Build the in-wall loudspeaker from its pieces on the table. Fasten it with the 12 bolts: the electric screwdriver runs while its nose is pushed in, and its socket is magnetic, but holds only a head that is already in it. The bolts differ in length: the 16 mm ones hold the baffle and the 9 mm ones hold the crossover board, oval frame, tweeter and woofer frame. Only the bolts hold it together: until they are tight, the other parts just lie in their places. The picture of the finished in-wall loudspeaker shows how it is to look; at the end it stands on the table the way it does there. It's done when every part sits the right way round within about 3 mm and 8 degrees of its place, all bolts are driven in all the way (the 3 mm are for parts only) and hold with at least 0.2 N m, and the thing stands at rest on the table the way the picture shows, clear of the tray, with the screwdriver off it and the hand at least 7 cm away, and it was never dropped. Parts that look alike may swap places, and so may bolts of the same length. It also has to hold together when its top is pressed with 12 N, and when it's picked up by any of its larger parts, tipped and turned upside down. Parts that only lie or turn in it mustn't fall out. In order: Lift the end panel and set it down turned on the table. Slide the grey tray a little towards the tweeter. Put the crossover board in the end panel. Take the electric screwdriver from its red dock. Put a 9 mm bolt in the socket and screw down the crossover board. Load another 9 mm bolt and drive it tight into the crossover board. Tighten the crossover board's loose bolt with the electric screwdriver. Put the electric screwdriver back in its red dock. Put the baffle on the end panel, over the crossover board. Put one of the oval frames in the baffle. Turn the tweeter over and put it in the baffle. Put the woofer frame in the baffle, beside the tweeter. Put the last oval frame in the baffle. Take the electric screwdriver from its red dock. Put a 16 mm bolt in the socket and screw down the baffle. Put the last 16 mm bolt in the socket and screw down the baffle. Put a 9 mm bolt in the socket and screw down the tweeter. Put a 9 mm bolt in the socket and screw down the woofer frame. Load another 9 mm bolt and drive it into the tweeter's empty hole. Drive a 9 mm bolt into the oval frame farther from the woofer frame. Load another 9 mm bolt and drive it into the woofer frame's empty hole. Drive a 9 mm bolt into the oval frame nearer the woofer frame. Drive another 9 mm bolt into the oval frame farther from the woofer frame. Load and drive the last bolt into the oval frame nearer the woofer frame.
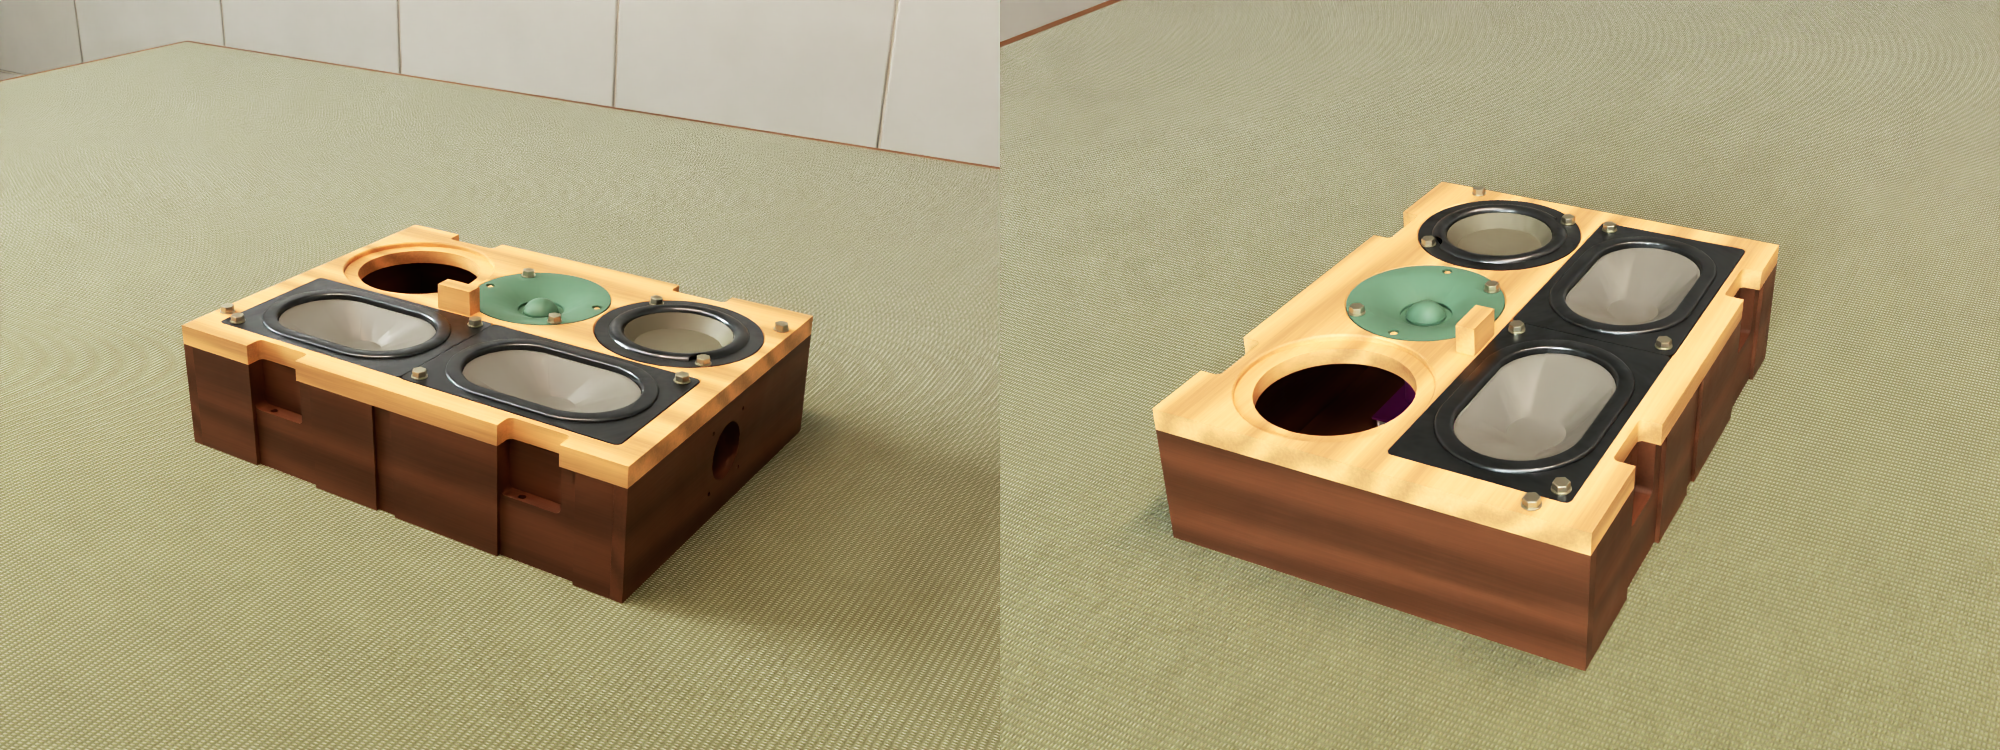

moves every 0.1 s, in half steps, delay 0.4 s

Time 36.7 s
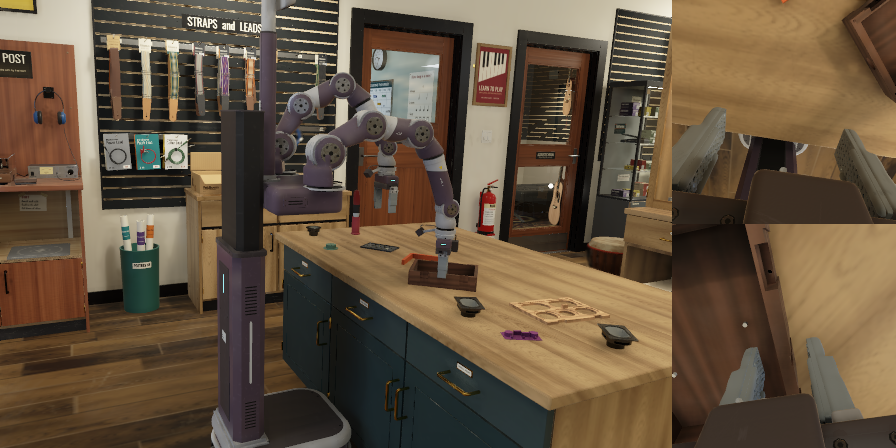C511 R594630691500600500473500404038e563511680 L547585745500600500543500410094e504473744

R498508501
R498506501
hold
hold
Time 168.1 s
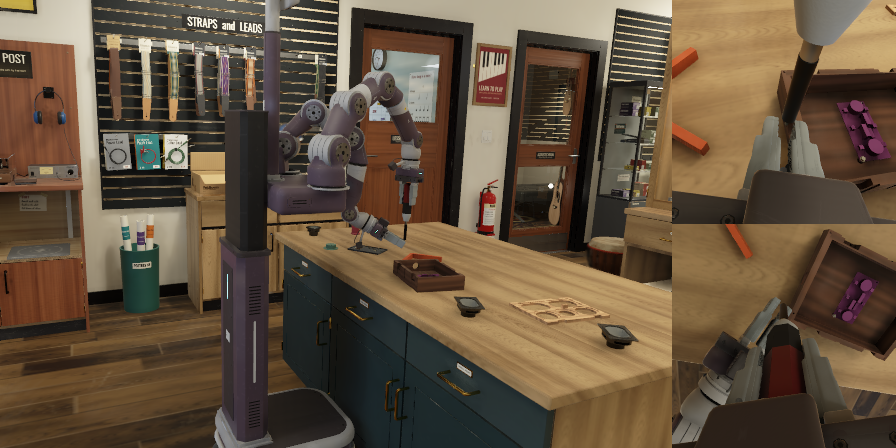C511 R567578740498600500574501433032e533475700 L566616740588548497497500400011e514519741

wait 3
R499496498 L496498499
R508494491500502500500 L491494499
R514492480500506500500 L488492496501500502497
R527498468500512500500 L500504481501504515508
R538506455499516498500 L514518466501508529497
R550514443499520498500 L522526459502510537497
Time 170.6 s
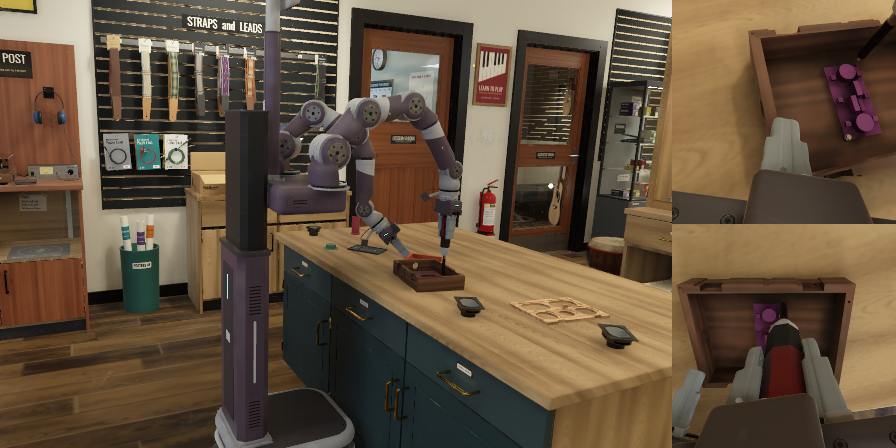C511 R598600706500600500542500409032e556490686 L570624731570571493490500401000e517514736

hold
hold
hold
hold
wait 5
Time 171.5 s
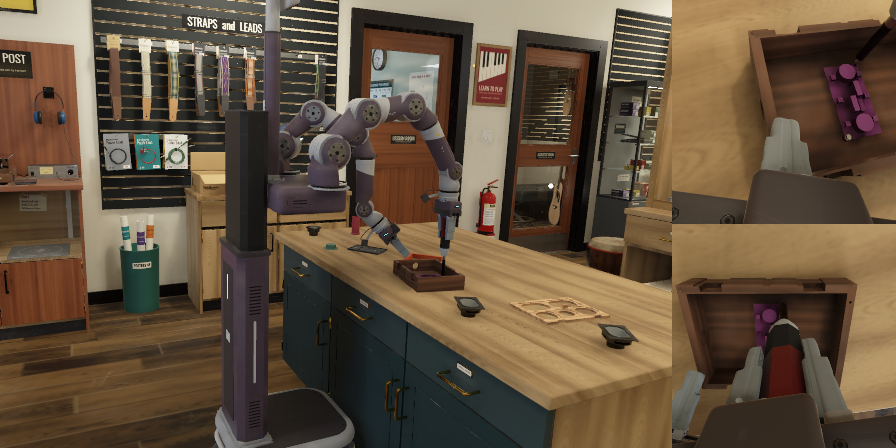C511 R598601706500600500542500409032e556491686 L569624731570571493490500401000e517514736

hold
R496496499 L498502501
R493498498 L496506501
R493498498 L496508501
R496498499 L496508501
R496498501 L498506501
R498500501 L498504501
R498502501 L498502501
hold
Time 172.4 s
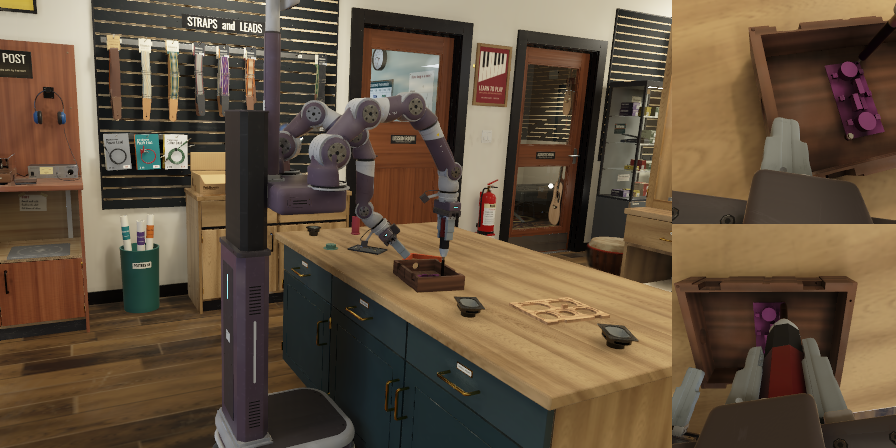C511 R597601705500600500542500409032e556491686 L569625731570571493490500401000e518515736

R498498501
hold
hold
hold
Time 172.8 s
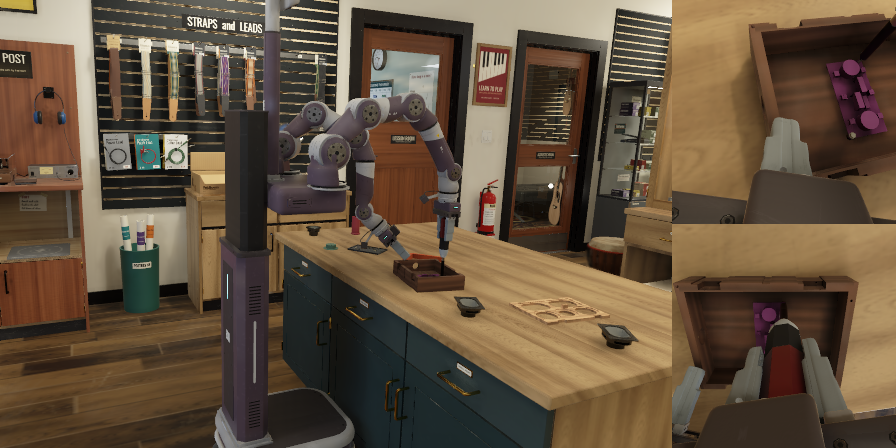C511 R597602705500600500542500409032e556491686 L569626731570571493490500401000e518516736

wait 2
R497498499
R497500499
R497504499
R498506501
R498506501
R497506499
R497506499
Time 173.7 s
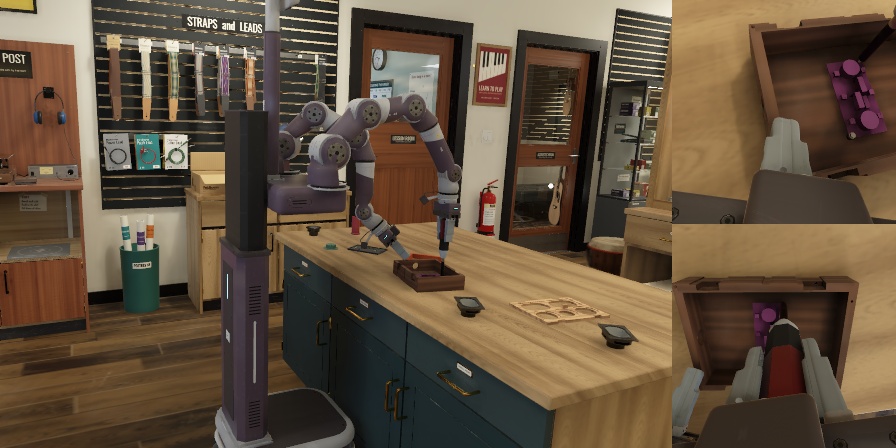C511 R597603705500600500542500409032e556492686 L569626731570571493490500401000e518517737

hold
hold
R498504501
R498506501
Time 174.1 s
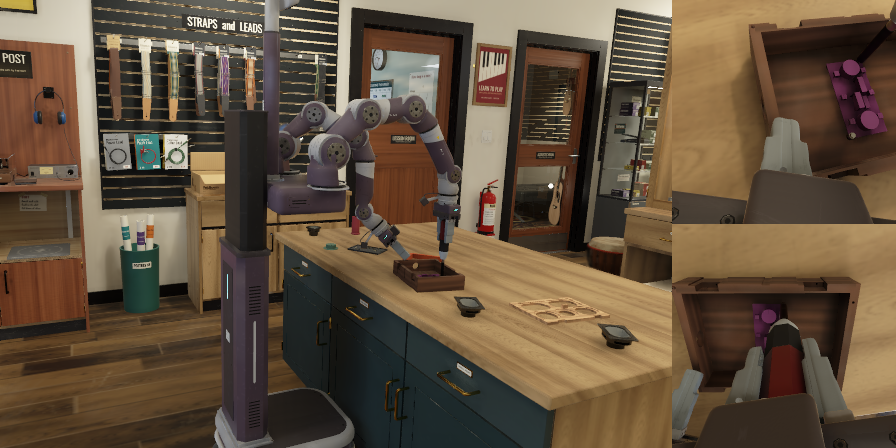C511 R597604705500600500542500409032e557493687 L569626731570571493490500401000e518517737

hold
hold
R497504499
hold
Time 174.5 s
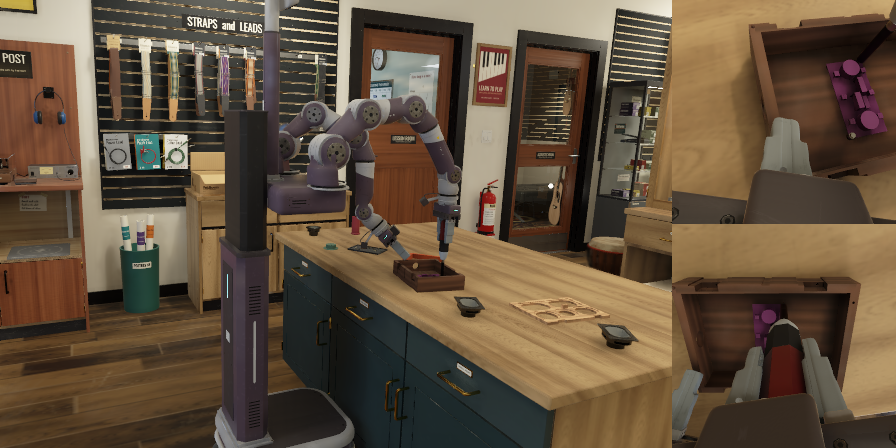C511 R597604705500600500542500409032e557493687 L569626731570571493490500401000e518517737

hold
R497506499
hold
hold
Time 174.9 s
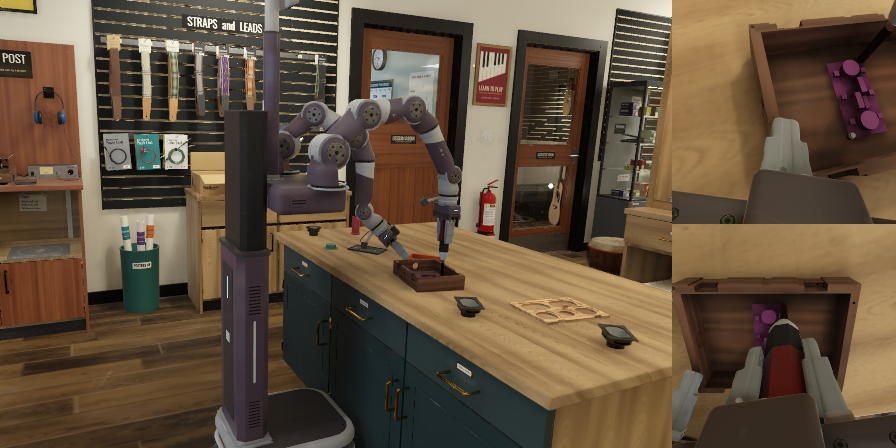C511 R597604705500600500542500409032e557493687 L569626731570571493490500401000e518517737

hold
hold
hold
hold
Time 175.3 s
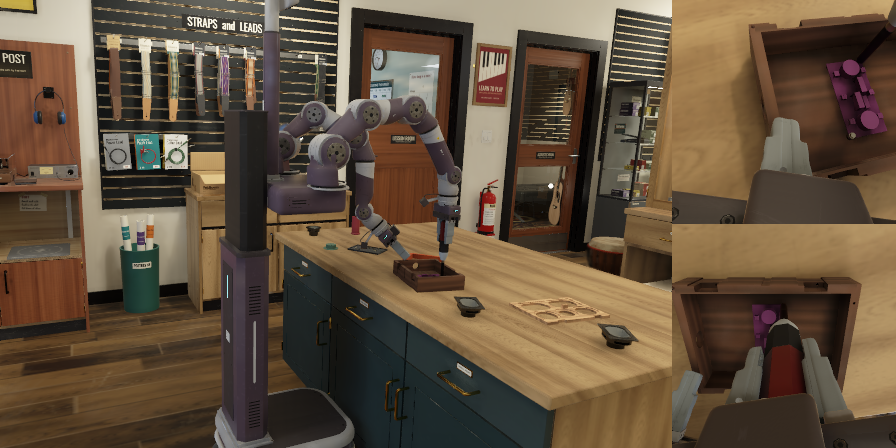C511 R597605705500600500542500409032e557493687 L569626731570571493490500401000e518517737

R498506501
hold
hold
R497504499
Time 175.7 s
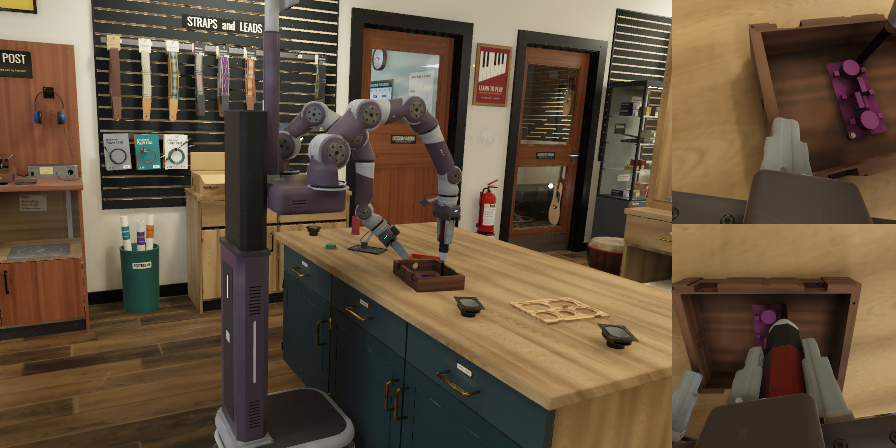C511 R597605705500600500542500409032e557493687 L569626731570571493490500401000e518517737

hold
hold
hold
hold
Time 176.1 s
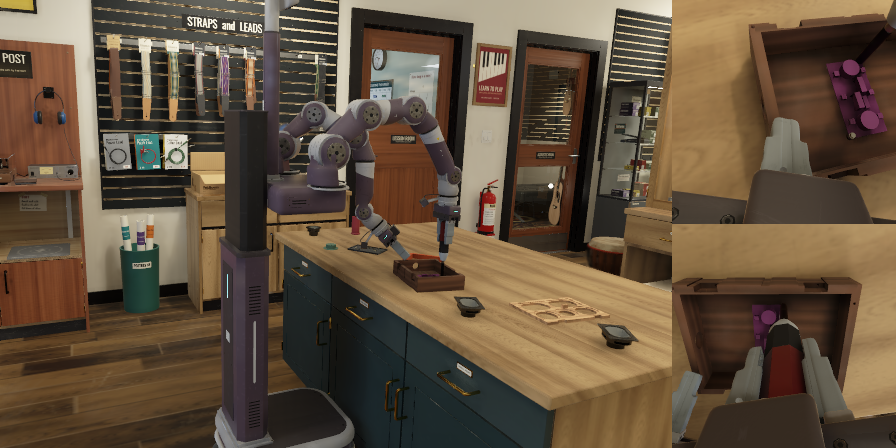C511 R597605705500600500542500409032e557494687 L569626731570571493490500401000e518517737

R498506501
hold
hold
R497504499
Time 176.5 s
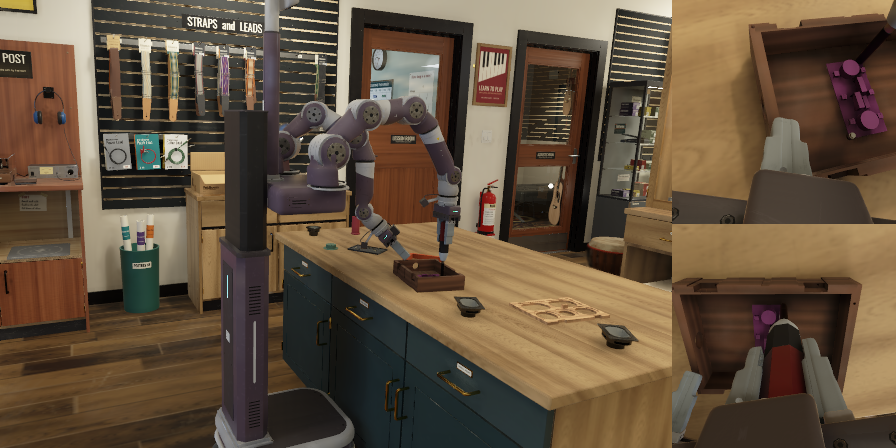C511 R597605705500600500542500409032e557494687 L569626731570571493490500401000e518517737

hold
hold
hold
hold
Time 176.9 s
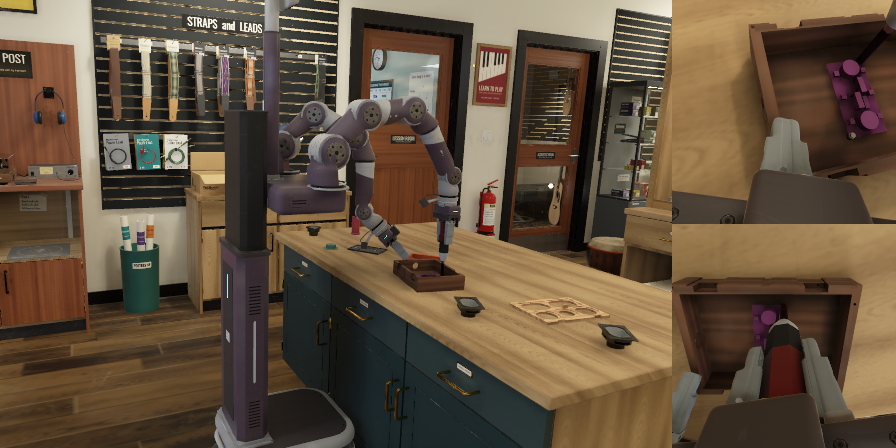C511 R597605705500600500543500410032e557494687 L569626731570571493490500401000e518517737

hold
hold
R497486499
R497464499
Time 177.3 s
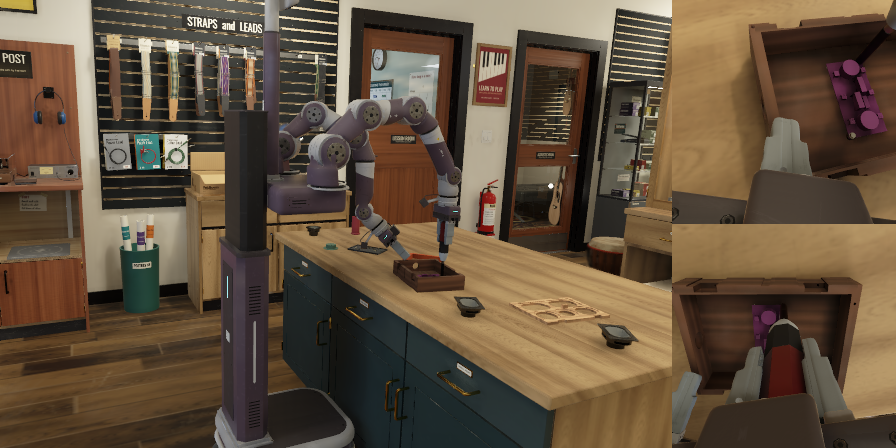C511 R597605705500600500542500409032e557494687 L569626731570571493490500401000e518517737

R478454503500498500500
R450456509500492500500
R424472518498486501500
R410488522498482501500
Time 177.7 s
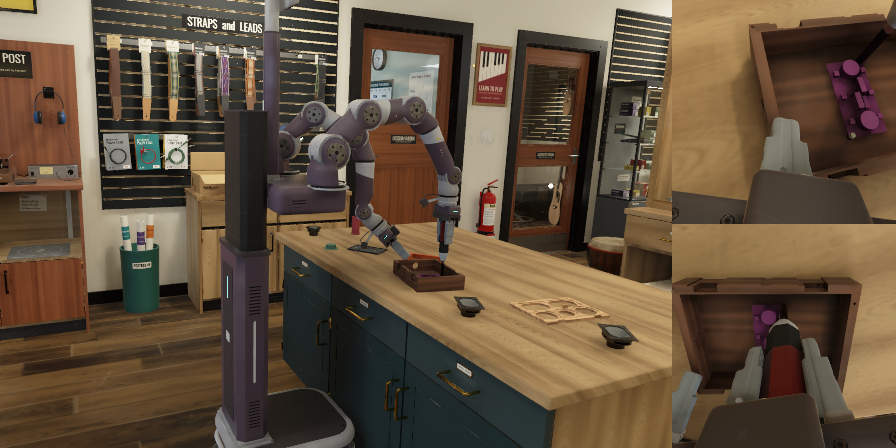C511 R597605705500600500542500409032e557493687 L569626731570571493490500401000e518517737

R416500520498484501500
R429508516501486502500
R455516509501490502500
R480522505
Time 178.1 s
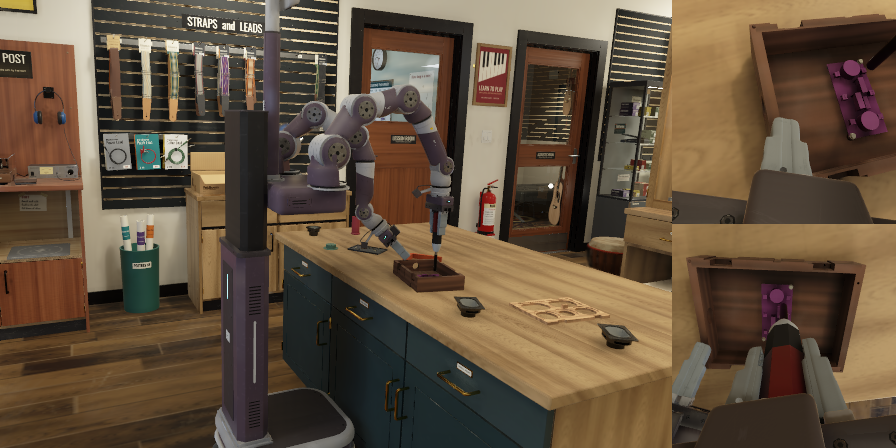C511 R588597707501600500547500412032e550484687 L569626731570571493490500401000e518517737

R496516501
R498506501
hold
hold
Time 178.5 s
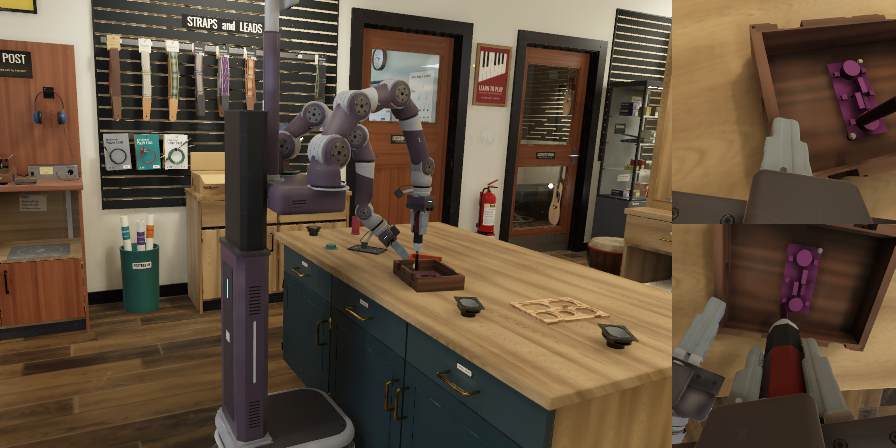C511 R574599710500600500555500417032e544482691 L569626731570571493490500401000e518517737

hold
hold
hold
hold
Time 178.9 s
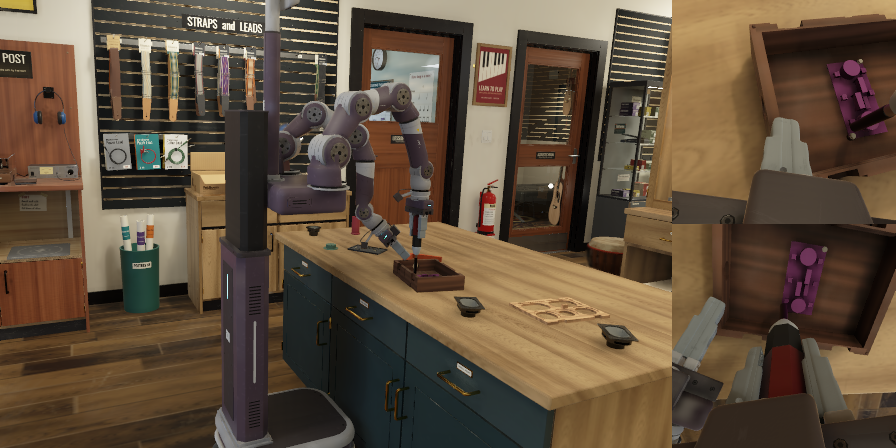C511 R574602711500600500556500417032e545483692 L569626731570571493490500401000e518517737

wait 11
R496498499
R490498497
R489500498
R490502497
R493502498
R496500499
R498500501
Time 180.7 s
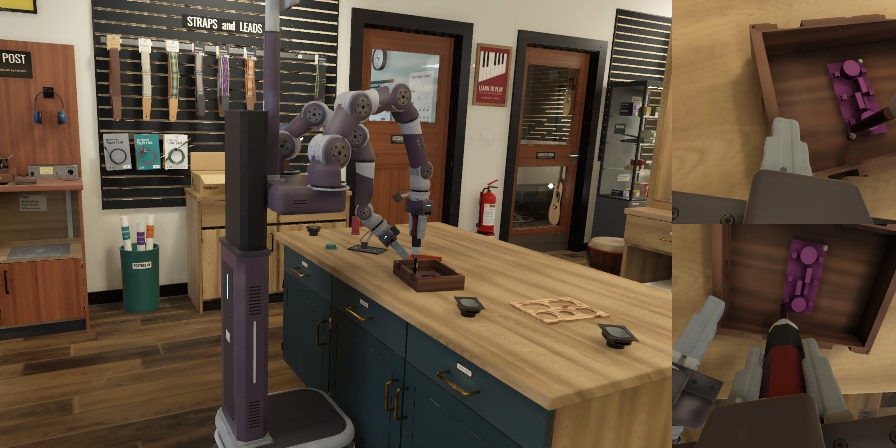C511 R573602710500600500556500417032e545483692 L569626731570571493490500401000e518517737

R498500501
R498500501
hold
R498498501
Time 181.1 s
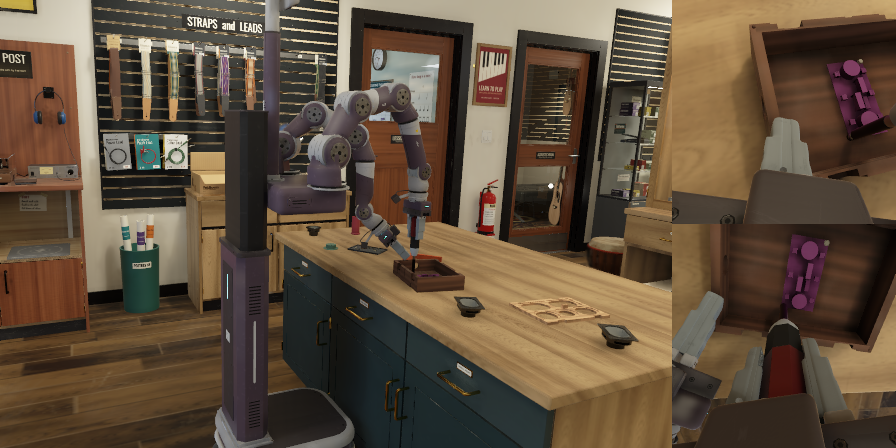C511 R572603710500600500556500417032e545484692 L569626731570571493490500401000e518517737

hold
hold
hold
hold
